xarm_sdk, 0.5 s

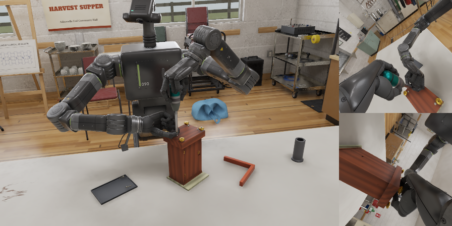R 496 51 205, 56 80 -20, -82 57 0, 0, tips 17 41 106, 19 53 108, 7 45 62, -10 43 56, -22 42 51. L 488 47 340, 2 -5 -100, -27 96 -5, 28, tips 15 -27 124, 23 -69 125, 7 -70 125, -11 -42 56, -22 -42 51. Base. Camera 1331 -71 654, -91 10 -40, 13 99 -5
right.set_servo_cartesian([496.2, 51.1, 204.7, -178.8, 78.4, -123.7])
right.set_gripper_position(0)
right.move_thumb(17.4, 40.8, 106.0)
right.move_index(19.0, 53.3, 107.7)
right.move_middle(6.7, 45.2, 62.5)
right.move_ring(-10.2, 42.7, 56.2)
right.move_little(-21.8, 41.9, 51.2)
left.set_servo_cartesian([488.4, 47.3, 340.5, -176.9, 0.2, -164.1])
left.set_gripper_position(244)
left.move_thumb(15.3, -26.9, 123.9)
left.move_index(23.4, -68.9, 125.3)
left.move_middle(7.3, -70.1, 125.0)
left.move_ring(-10.5, -42.5, 56.2)
left.move_little(-21.8, -41.5, 51.0)
base.move(0.0, 0.0, 0.0)

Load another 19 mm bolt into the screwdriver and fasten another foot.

right.set_servo_cartesian([496.3, 51.0, 205.0, -179.0, 78.4, -123.9])
right.move_thumb(17.4, 46.8, 102.7)
right.move_index(19.9, 48.4, 105.3)
right.move_middle(6.7, 44.9, 62.8)
right.move_ring(-9.9, 42.9, 56.6)
right.move_little(-21.4, 41.9, 51.2)
left.set_servo_cartesian([487.9, 45.8, 341.1, -177.1, 0.0, -145.7])
left.set_gripper_position(107)
left.move_thumb(16.2, -42.1, 119.9)
left.move_index(22.5, -62.0, 124.0)
left.move_middle(7.2, -62.1, 122.2)
left.move_ring(-10.8, -42.7, 55.9)
left.move_little(-21.3, -41.2, 51.7)
base.move(0.0, -0.2, 0.0)
